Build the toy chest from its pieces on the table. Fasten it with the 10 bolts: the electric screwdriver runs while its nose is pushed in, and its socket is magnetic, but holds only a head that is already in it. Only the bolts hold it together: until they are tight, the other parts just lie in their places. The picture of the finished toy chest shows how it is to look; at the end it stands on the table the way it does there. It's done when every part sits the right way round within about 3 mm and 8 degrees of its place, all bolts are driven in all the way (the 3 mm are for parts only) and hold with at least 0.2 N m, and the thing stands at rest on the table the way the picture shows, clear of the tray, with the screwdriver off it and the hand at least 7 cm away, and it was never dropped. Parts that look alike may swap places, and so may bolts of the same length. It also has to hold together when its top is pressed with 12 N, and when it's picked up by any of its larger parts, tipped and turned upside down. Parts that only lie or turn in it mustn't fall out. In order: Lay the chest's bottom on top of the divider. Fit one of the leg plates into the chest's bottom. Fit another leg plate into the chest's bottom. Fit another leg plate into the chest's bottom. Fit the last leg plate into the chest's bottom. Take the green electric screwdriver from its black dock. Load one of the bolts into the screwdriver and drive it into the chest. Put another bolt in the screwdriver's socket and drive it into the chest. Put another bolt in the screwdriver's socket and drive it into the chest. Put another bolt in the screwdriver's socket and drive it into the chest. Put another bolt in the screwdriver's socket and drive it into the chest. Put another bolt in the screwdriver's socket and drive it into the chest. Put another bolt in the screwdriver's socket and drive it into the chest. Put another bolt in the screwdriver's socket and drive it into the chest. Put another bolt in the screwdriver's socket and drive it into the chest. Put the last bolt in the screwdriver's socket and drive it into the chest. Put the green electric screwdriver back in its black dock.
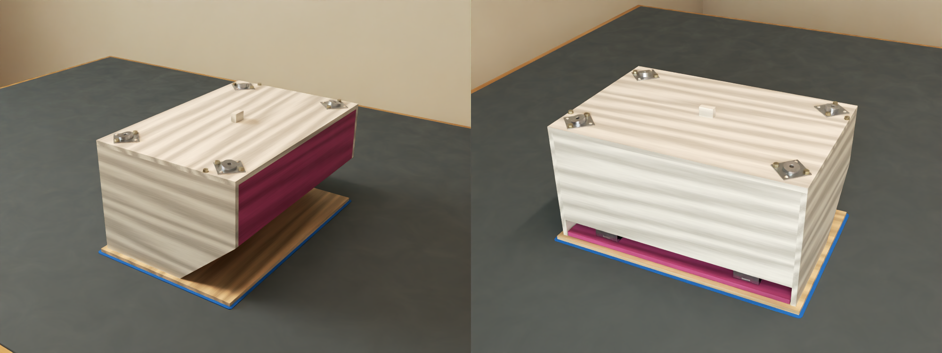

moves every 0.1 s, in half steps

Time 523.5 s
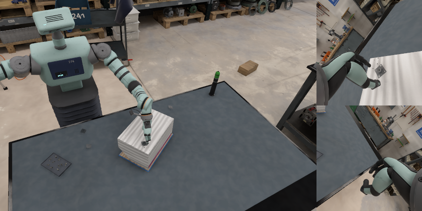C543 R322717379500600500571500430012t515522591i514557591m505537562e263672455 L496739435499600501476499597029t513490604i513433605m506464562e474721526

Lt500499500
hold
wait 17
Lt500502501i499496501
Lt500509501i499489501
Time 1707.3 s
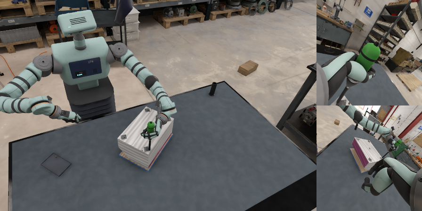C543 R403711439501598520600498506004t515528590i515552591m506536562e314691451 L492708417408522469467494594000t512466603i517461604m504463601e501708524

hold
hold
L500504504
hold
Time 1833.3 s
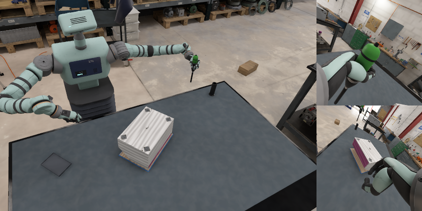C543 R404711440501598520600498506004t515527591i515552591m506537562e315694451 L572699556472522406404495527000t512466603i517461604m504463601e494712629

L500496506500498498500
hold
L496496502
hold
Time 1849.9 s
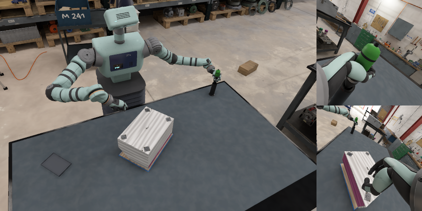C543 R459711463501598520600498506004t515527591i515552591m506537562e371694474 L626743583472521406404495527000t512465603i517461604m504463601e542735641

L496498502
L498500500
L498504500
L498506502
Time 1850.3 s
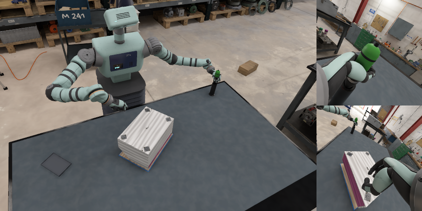C543 R459711463501598520600498506004t515527591i515552591m506537562e371694474 L626745583472521406404495527000t512465603i517461604m504463601e542735641

L498504502
L498504500
L496506500
L496504502
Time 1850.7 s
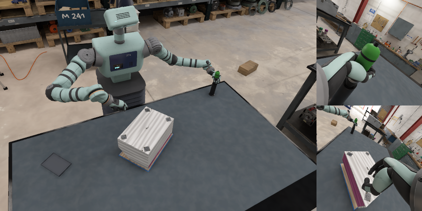C543 R459711463501598520600498506004t515527591i515552591m506537562e371694474 L626747582472521406404495527000t512465603i517461604m504463601e542736640

L496502502
hold
L498494502
hold
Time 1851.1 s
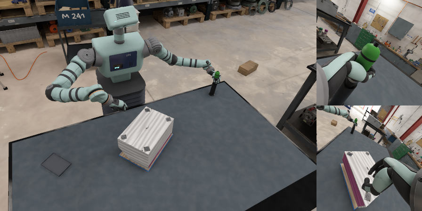C543 R459712463501598520600498506004t515527591i515552591m506537562e371694474 L626747582472521406404495528000t512465603i517461604m504463601e542736640

L498496502
Li498520487
hold
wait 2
Lt504488496i499512494
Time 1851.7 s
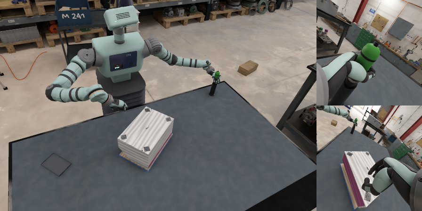C543 R459711463501598520600498506004t515527591i515552591m506537562e371694474 L626747582472521406404495527000t512466603i517460604m504463601e542736640

Lt501498499i500502499m500501500
Lt500501500i500499500m500499500
Lt500501500i500499499m500498500
Lt500502500i500499499m500497500
Lt500502500i500499500m500496501
Lt500503500i500499500
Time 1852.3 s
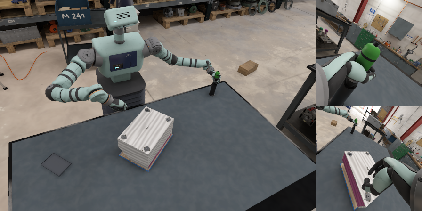C543 R459711463501598520600498506004t515527591i515552591m506537562e371694474 L626747583472521406404495527000t512469603i518458603m504460601e542736640

Li500499500m500498500
Lt500506500i500493500m500493501
Lt500508501i500489501m500489502
Li500489502m500488503
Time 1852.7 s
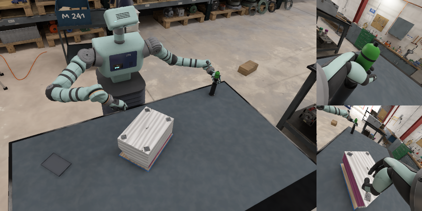C543 R459711463501598520600498506004t515527591i515552591m506537562e371694474 L626747583472521406404495527012t512475603i518450604m504451603e542736640

Lt500503501
Lt500503501i500494501m500493501
Lt501505501i500493501m500492501
Li500494500
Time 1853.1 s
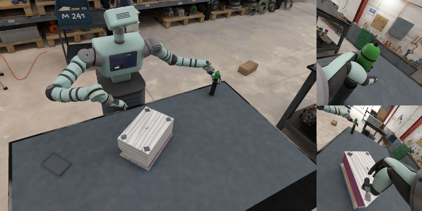C543 R459711463501598520600498506004t515527591i515552591m506537562e371694474 L626747583472521406404495527026t512480605i518441606m504441605e542736640

hold
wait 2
Lt500503500i500498500m500497500
Lt500506500i500495500m500495500
hold
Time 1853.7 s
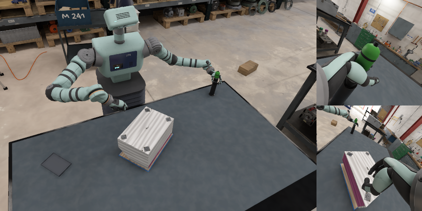C543 R459711463501598520600498506004t515527591i515552591m506537562e371694474 L626747583472521406404495527034t513484605i518437605m504437605e542736640

hold
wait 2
Lt500503500i500497500m500497500
Lt500505500i500495500m500495500
hold
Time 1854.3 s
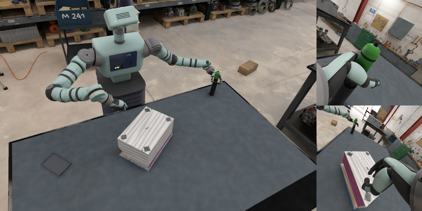C543 R459711463501598520600498506004t515527591i515552591m506537562e371694474 L626747583472521406404495527045t513489605i518432605m504432605e542736640

hold
hold
hold
Lt500505500i500496500m500495500
Li500495500m500494500
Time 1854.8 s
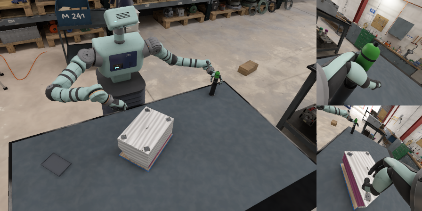C543 R459711463501598520600498506004t515527591i515552591m506537562e371694474 L626747583472521406404495527054t513494605i518427605m504427605e542736640

Li500495500
hold
L498496504t500505500i500495500m500496500
L500494508m500496500
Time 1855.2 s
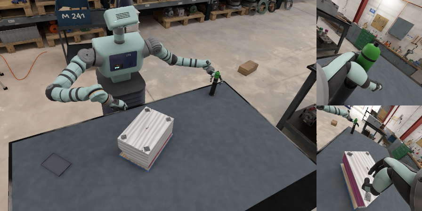C543 R459711463501598520600498506004t515527591i515552591m506537562e371694474 L626747583472521406404495527064t513499605i518422605m504422605e542736640

L502492518t500505500i500495500m500495500
L507488532
L511482544
L513480556
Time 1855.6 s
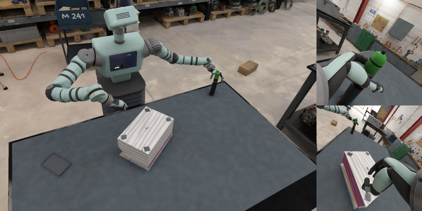C543 R459711463501598520600498506004t515527591i515552591m506537562e371694474 L628745591472521406404495527072t513503605i518418605m504418605e543734642

L513478560
L513480554
L511482542
L507486528
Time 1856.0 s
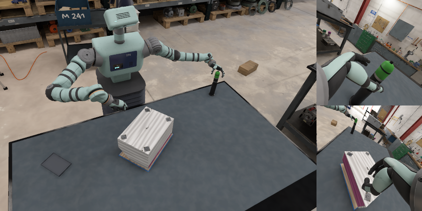C543 R459711463501598520600498506004t515527591i515552591m506537562e371694474 L631741601472521406404495527072t513503605i518418605m504418605e547728644

L502490518
hold
hold
hold
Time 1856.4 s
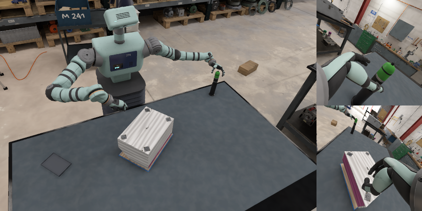C543 R459711463501598520600498506004t515527591i515552591m506537562e371694474 L632741603472521406404495527072t513503605i518418605m504418605e548727644

hold
hold
hold
hold
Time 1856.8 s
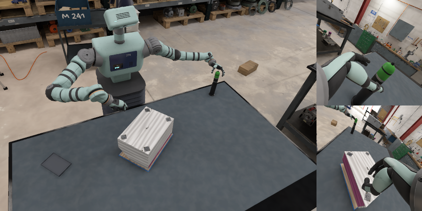C543 R459711463501598520600498506004t515527591i515552591m506537562e371694474 L632741603472521406404495527072t513503605i518418605m504418605e548727644

hold
hold
hold
hold
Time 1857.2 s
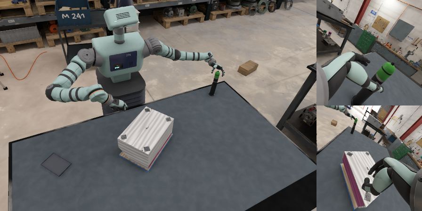C543 R459711463501598520600498506004t515527591i515552591m506537562e371694474 L632741603472521406404495527072t513503605i518418605m504418605e548727644

done
